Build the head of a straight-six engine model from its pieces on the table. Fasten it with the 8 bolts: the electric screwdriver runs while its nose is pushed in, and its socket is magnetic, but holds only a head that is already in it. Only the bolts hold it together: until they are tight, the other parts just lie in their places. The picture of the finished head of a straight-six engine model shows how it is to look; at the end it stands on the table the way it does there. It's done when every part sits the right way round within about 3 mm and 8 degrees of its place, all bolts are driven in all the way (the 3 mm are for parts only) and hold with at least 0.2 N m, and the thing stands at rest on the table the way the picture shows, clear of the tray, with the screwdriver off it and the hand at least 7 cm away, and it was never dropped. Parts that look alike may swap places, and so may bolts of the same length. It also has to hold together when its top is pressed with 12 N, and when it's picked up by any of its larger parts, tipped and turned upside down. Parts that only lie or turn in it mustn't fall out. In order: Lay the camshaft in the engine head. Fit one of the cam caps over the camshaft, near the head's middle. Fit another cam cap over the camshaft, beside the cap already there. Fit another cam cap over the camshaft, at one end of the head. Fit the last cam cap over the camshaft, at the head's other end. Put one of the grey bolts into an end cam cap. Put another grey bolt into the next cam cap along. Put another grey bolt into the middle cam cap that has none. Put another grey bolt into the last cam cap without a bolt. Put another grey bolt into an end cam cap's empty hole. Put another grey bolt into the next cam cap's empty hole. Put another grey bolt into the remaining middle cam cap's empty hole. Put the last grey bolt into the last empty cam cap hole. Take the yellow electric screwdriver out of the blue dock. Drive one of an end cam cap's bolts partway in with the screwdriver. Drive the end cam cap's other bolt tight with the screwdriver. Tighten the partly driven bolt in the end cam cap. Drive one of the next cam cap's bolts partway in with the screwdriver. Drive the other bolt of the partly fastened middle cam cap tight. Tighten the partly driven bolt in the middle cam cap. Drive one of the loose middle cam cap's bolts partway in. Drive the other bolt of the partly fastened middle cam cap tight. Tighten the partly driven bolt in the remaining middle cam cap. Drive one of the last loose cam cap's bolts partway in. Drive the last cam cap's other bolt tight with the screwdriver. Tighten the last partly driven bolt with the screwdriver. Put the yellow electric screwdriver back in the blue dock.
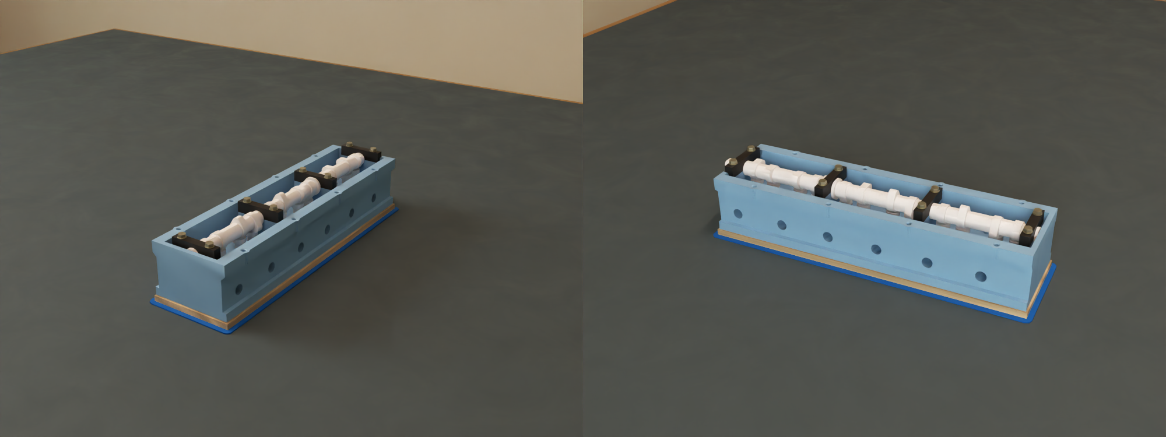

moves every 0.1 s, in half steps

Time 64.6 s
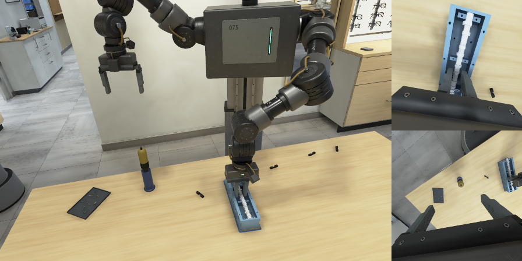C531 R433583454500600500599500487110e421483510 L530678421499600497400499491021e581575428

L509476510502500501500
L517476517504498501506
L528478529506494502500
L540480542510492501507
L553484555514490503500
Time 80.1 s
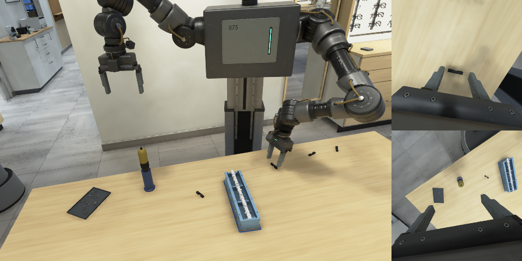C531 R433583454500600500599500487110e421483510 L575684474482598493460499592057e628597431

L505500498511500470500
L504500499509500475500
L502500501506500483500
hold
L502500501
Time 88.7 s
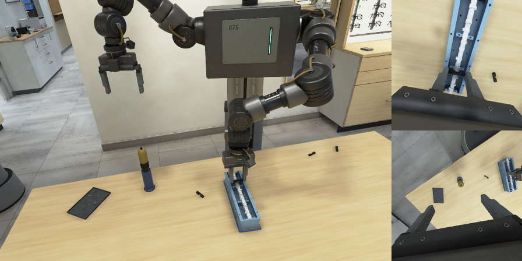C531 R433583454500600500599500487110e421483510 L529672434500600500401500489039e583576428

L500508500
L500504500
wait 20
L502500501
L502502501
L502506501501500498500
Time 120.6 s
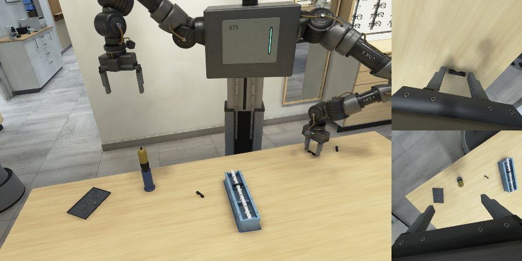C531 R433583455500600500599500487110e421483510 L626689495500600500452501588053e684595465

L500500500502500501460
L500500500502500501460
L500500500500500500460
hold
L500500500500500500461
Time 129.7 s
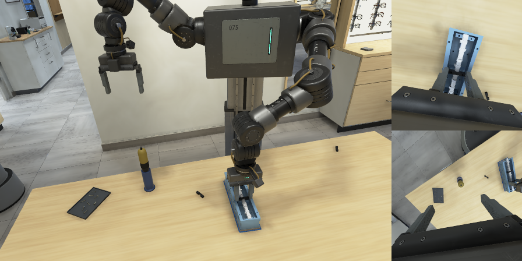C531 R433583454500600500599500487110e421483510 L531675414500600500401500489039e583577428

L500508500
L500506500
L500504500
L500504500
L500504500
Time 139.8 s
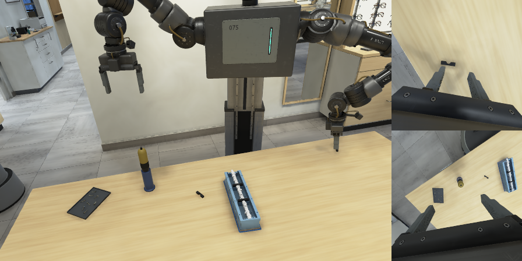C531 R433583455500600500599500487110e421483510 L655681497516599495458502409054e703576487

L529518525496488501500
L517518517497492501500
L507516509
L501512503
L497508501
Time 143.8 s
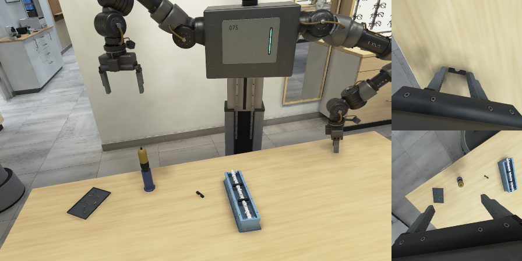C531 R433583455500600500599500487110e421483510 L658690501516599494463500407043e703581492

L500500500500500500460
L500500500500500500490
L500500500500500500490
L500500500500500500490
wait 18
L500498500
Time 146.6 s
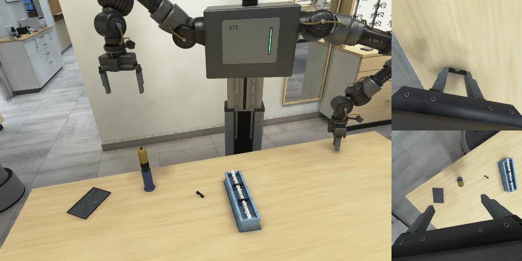C531 R433583454500600500599500487110e421483510 L658687501505600494468496405039e705576494

L501490498499482544500
L503490499499478551500
L503492499500476553500
L503494497504476554500
L503496497506478555500
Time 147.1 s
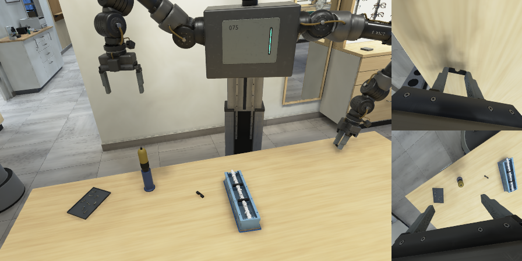C531 R433583455500600500599500487110e421483510 L658686500466594491490487401039e708564499

L503496497508480556500
L503496499509480554500
L503498499510482550500
L503500499509486546500
L503504499506490536500
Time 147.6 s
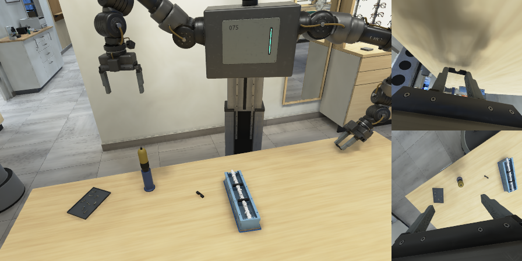C531 R433583455500600500599500487110e421483510 L659685500427568489512497401039e707571499

L500506500505494523500
L498508499504496512500
L498508499
L498506499499498502500
L499504502
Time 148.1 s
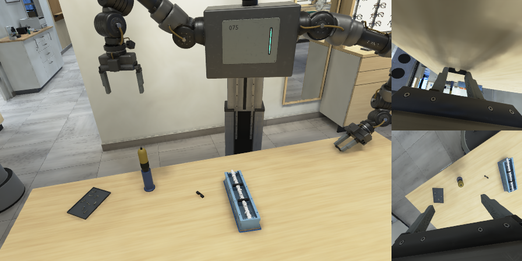C531 R433583454500600500599500487110e421483510 L659687500422562488515500401039e705578500

L501502503500500500500
hold
hold
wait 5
L500500500500500500514
L500500500500500500509
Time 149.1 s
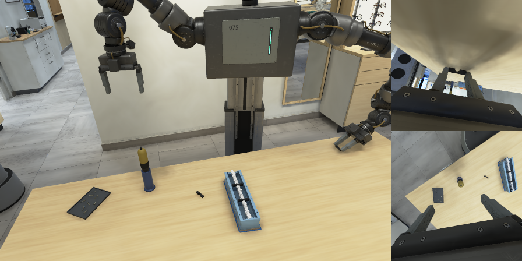C531 R433583455500600500599500487110e421483510 L659687500422561488515500401039e705578500

hold
hold
hold
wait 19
L500496500
L500494500501500496500
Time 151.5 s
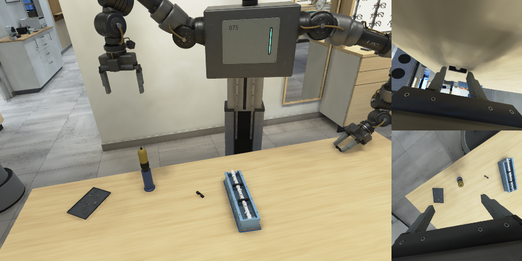C531 R433583455500600500599500487110e421483510 L659687500422561488515500401048e705578500

L500494500501500490504
L500492500503500480500
L502490501504500472500
L502490501505500462500
L502494501508500454500
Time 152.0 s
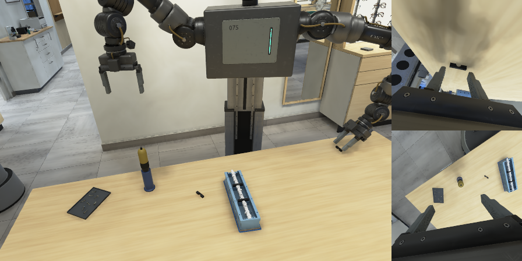C531 R433583454500600500599500487110e421483510 L660685500436577490515500401052e708568499

L502494501508500448500
L504494501509500446500
L506496502509500446504
L504498499508500448500
L504498501508502454500
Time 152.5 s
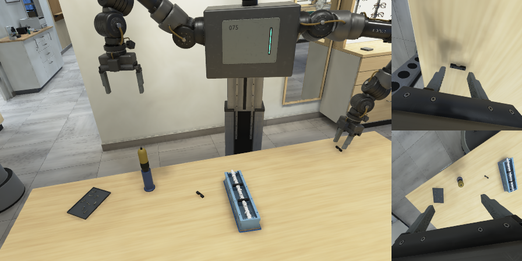C531 R433583455500600500599500487110e421483510 L660684500479598497515500401056e709562499

L503498499506500464500
L502500501503500473500
L503500499502500484500
L502500501501500492500
L500500500501500496503
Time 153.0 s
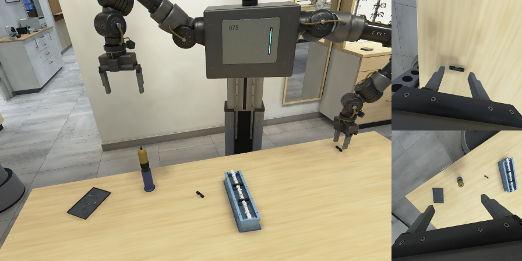C531 R433583454500600500599500487110e421483510 L661684500500600500515500401056e707566497

hold
L500500500500500500495
hold
hold
hold
hold
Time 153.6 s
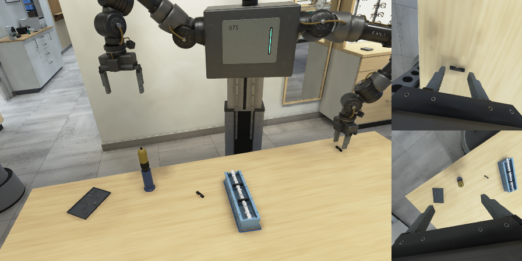C531 R433583455500600500599500487110e421483510 L661684500500600500515500401053e707567497

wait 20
L500502500
L500506500e497504490
L500510500
L501514496
L502518501500498500500
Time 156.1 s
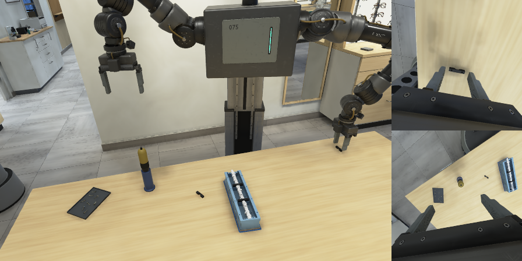C531 R433583454500600500599500487110e421482510 L661686500500600500515500401053e707568495

L500516500
L498512499
L500508500
L500504500
hold
L500500500500500500460
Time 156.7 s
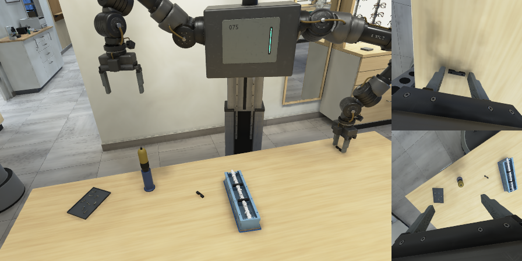C531 R433583454500600500599500487110e421483510 L661689500500600500516500401053e706570494

L500500500500500500460
L500500500500500500460
L500500500500500500460
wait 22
L500498500
L500496500
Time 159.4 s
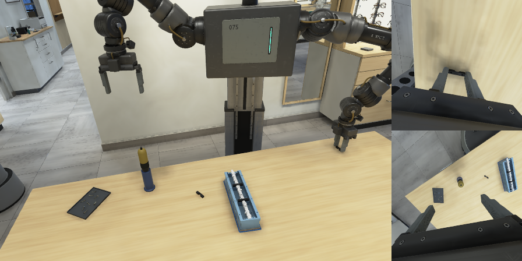C531 R433583455500600500599500487110e421483510 L661688500500600500516500401039e706570494

L500492500
L499486502
L496482499
L490480492500496500500
L479480482500492500500
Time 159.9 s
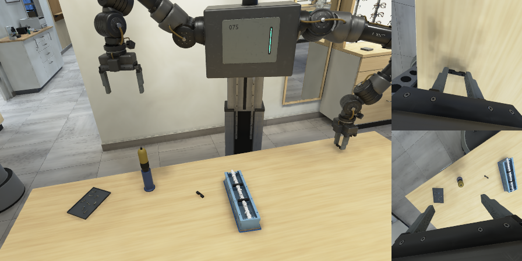C531 R433583455500600500599500487110e421483510 L660685500500600500517500401039e707568495

L468484472500490500500
L453486460500484500500
L443486452502480501500
L433488444502478501500
L428490441500476500500
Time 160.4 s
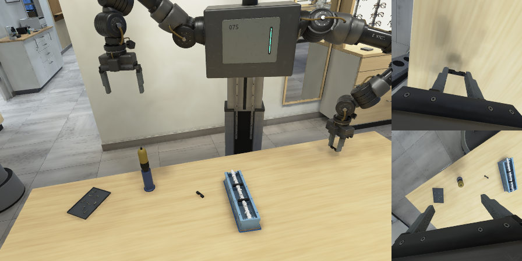C531 R433583455500600500599500487110e421482510 L649681490499600500529500404039e703574486

L425492437501474498500e442556399
L425492437501474498500
L425490435501474498500
L426490440501474498500
L426492440501474498500
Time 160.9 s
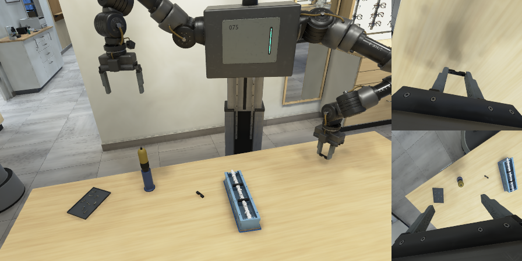C531 R433583454500600500599500487110e421483510 L628678472499600500553500415039e686586461

L426492440500474500500
L424492439500474500500
L425492437500474500500e410492418
L425494437500474500500e407478421
L425494437500474500500
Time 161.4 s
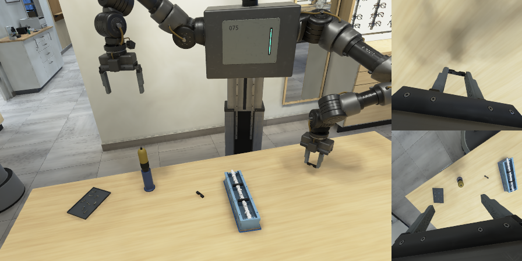C531 R433583455500600500599500487110e421483510 L608676456500600500571500429039e663586439

L422490439500474500500e417478445
L423488441500474500500e417472447
L427486442500474500500
L428488441500474500500
L426490438500474500500
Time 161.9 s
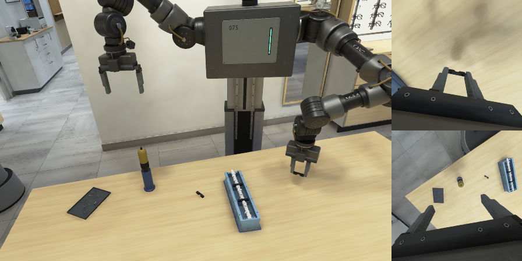C531 R433583455500600500599500487110e421483510 L588674440500600500586500448039e643581427

L427492436500476500500
L425492437499476502500
L423490437497474501500e429486484
L423488435498474499500
L426488434500474500500
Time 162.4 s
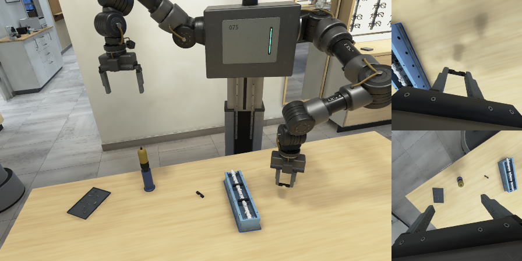C531 R433583454500600500599500487110e421482510 L569671423500600500595500469039e624578423

L425490435499474502500
L424490439497476501500
L424490439498476499500
L424492439500474500500
L424494439499474502500
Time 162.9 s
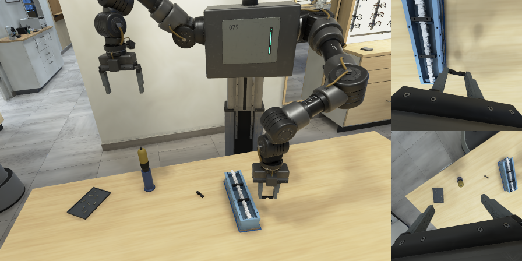C531 R433583454500600500599500487110e421483510 L551669408500600500599500490039e602577423

L430498446497476501500
L443504452498480499500
L456510461498486499500
L469514472498490499500
L481516483498492499500
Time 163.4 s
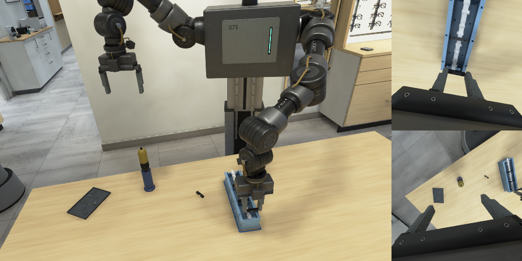C531 R433583454500600500599500487110e421483510 L535670396500600500600500508039e577577430

L491514490
L497512497
L500508500
hold
hold
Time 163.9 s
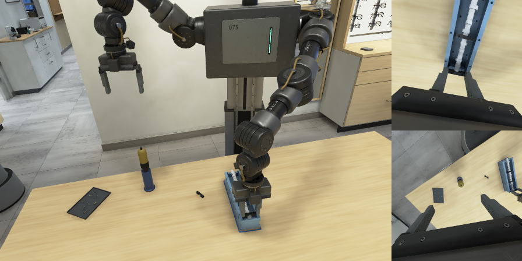C531 R433583454500600500599500487110e421483510 L533673394500600500599500511039e572578434

hold
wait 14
L500502500
hold
L500506500
L500508500
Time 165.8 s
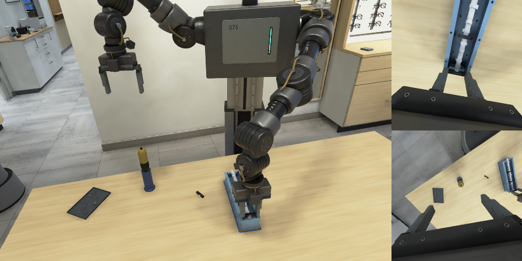C531 R433583454500600500599500487110e421483510 L533673394500600500599500511039e571579434

L500510500
L500508500
L500508500
L500508500
L500508500
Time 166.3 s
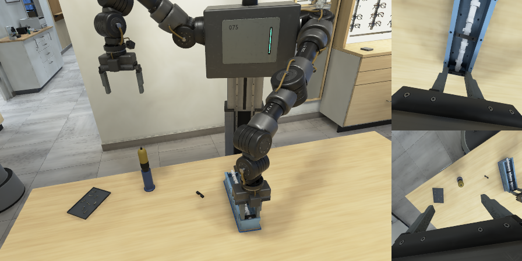C531 R433583454500600500599500487110e421483510 L533676394500600500599500511039e568581437

L500506500
L500506500e503502499
hold
hold
hold
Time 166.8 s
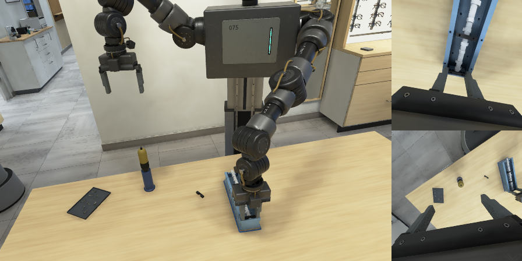C531 R433583455500600500599500487110e421483510 L533677394500600500599500511039e567581437

hold
hold
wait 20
L500502500500500500515
L500502500500500500507
hold
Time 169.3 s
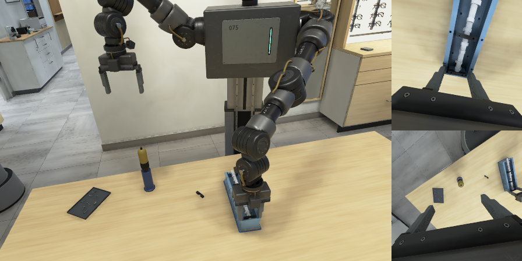C531 R433583455500600500599500487110e421483510 L533677394500600500599500511054e567581437

hold
hold
hold
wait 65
L500498500
L502496501
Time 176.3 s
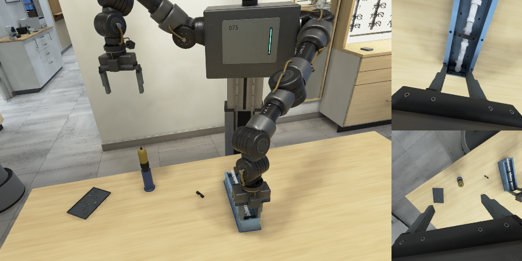C531 R433583454500600500599500487110e421483510 L533677394500600500599500511046e567581437

L502488501
L502482501
L508476503500502500500
L513468507502506501505
L528464512502510501500
